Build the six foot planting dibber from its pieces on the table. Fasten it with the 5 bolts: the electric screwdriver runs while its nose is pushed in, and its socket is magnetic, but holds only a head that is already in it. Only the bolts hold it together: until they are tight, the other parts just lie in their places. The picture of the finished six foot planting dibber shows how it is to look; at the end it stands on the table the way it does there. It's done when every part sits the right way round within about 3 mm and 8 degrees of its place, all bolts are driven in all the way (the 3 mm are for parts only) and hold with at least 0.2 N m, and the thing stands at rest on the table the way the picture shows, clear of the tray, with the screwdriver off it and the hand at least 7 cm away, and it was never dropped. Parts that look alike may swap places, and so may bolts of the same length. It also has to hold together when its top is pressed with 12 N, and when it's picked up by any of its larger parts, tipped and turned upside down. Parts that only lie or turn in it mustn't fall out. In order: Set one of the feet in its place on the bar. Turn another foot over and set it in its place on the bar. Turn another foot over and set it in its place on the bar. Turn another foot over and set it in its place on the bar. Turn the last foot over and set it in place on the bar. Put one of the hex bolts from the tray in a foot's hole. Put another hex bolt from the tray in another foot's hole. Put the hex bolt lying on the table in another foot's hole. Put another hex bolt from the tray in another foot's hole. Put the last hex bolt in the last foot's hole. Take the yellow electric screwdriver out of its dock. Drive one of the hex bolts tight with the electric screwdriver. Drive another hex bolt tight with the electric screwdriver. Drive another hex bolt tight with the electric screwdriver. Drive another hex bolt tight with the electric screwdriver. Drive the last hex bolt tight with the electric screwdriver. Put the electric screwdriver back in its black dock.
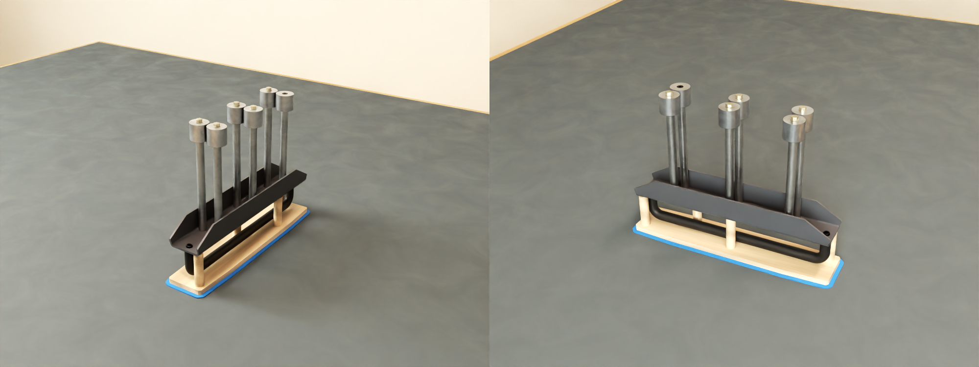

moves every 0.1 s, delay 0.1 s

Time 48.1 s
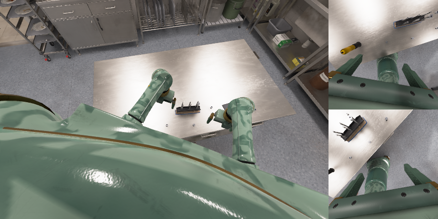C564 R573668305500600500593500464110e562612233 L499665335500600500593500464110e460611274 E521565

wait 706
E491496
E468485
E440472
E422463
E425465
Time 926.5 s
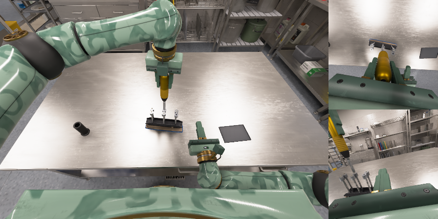C554 R537623320494500600600500506000e607598256 L501591340499600501599501485033e434541311 E500555

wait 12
L500500499
L500498500
hold
L500497500
L500496499
L500495500
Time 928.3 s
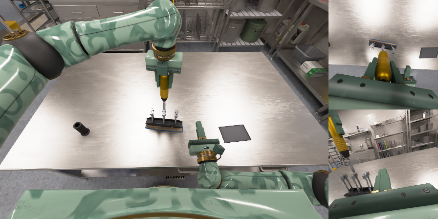C554 R537623320494500600600500506000e607598256 L501590340500600500599500485033e435540311 E500555

hold
hold
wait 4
L499499500
hold
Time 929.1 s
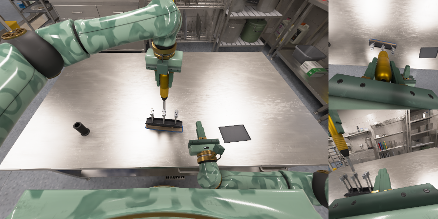C554 R537623320494500600600500506000e607597256 L501590340500600500599500485033e435540311 E500555

hold
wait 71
L500499499500503500500
L501500499500508500500
L501500499500509500500
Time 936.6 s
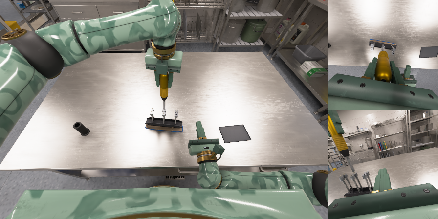C554 R537623320494500600600500506000e607597256 L501590340500600500598500478033e435541311 E500555

L501500499
L500501499
L500501499
L500501499
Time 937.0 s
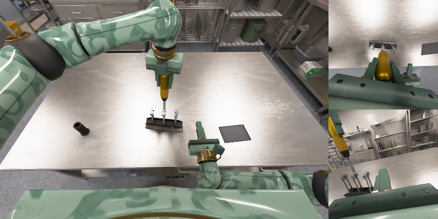C554 R537623320494500600600500506000e607598256 L501591340500600500597500476033e435542311 E500555

L500501499
hold
L500501499
hold
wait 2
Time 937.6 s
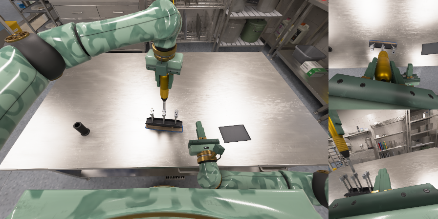C554 R537623320494500600600500506000e607598256 L501591340500600501597501476033e435541311 E500555

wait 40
L500500500
L500498500
hold
L500496499
hold
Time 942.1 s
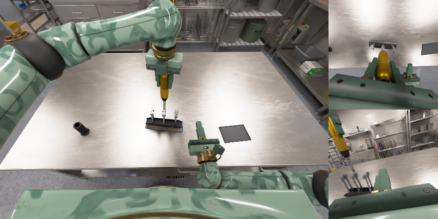C554 R537623320494500600600500506000e607597256 L501590340500600500597500476033e435541311 E500555

L499495500
L499497501
hold
hold
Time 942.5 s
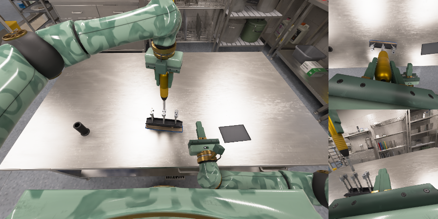C554 R537623320494500600600500506000e607597256 L501590340500600500597500476033e435541311 E500555

L500499499
hold
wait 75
L500499499500499500500
L500499499500496500500
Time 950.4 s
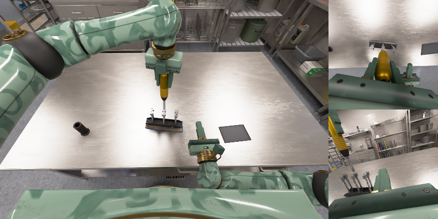C554 R537623320494500600600500506000e607597256 L501590340500600500597500477033e435541311 E500555

L500500499500492500500
L500500499501489501500
L500499499501489501500
L501499499
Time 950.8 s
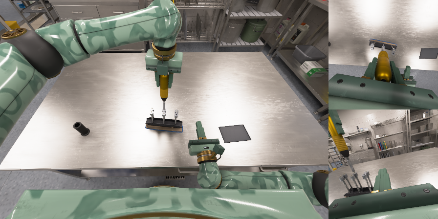C554 R537623320494500600600500506000e607598256 L501590340499600501600501491033e435539311 E500555

L500500499
L499501499
L499501499
hold
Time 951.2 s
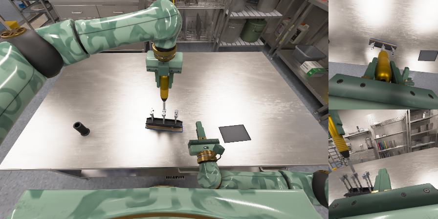C554 R537623320494500600600500506000e607597256 L501591340499600501600501491033e434540311 E500555

hold
hold
hold
hold
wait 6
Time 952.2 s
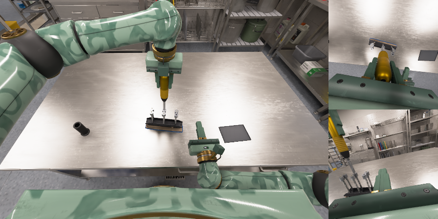C554 R537623320494500600600500506000e607598256 L501591340499600501600501491033e434540311 E500555

hold
hold
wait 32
L500500499
L499501499
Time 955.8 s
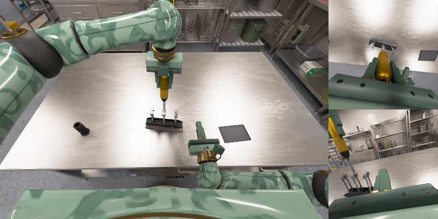C554 R537623320494500600600500506000e607598256 L501591340499600501600501491033e434540311 E500555

L499502499
L499503499
L500503499
L500504499
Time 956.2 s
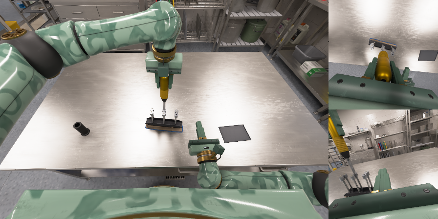C554 R537623320494500600600500506000e607598256 L501592340499600501600501491033e434540311 E500555

hold
hold
L500503500
hold
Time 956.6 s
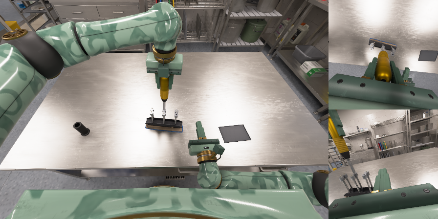C554 R537623320494500600600500506000e607598256 L502592340499600502600501491033e434540311 E500555

hold
L500503499
L499503499
L499504499
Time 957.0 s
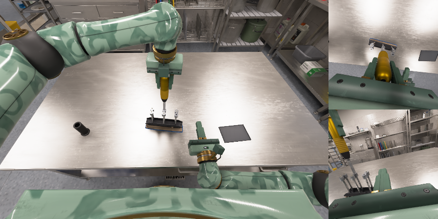C554 R537623320494500600600500506000e607598256 L502592340499600501600501491033e435541311 E500555

hold
hold
hold
hold
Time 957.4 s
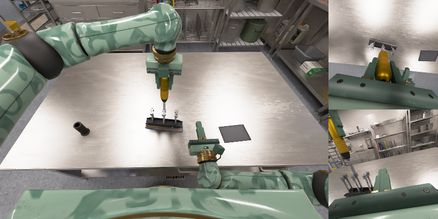C554 R537623320494500600600500506000e607598256 L501592340499600502600501491033e434541311 E500555

hold
hold
hold
hold
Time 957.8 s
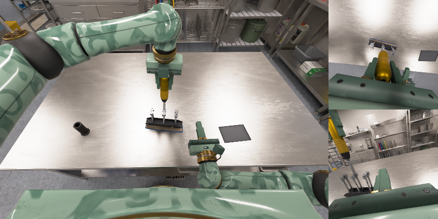C554 R537623320494500600600500506000e607598256 L501592340499600502600501491033e434541311 E500555

hold
hold
hold
L500504500
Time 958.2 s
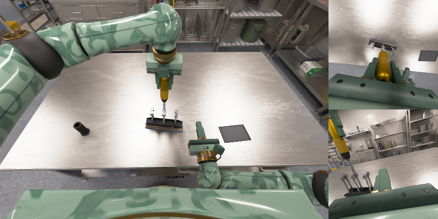C554 R537623320494500600600500506000e607598256 L501592340499600502600501491033e434541311 E500555

hold
hold
hold
hold
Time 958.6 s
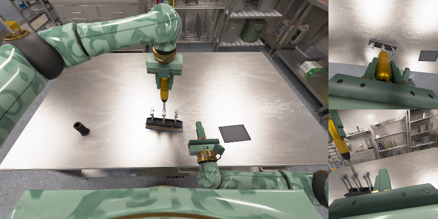C554 R537623320494500600600500506000e607598256 L502593340499600501600501491033e435541311 E500555

hold
hold
L499504500
hold
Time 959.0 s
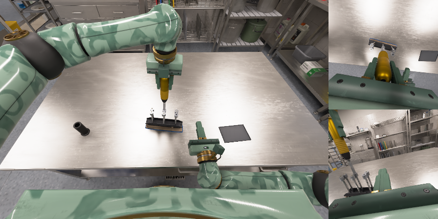C554 R537623320494500600600500506000e607598256 L502593340499600501600501491033e435541311 E500555

hold
hold
hold
hold
